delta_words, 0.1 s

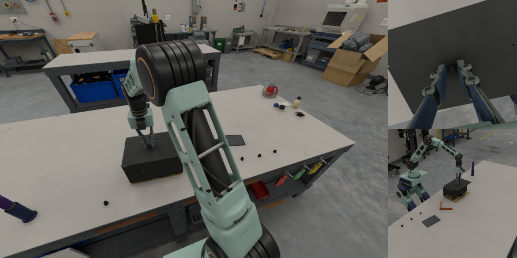R -223 516 499, 0 100 0, 97 0 23, 22. Base. Camera 691, 0 65 76, 100 0 0

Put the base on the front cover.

R right 10 up 21 away 1 tipaway 0 open 4 B500500500
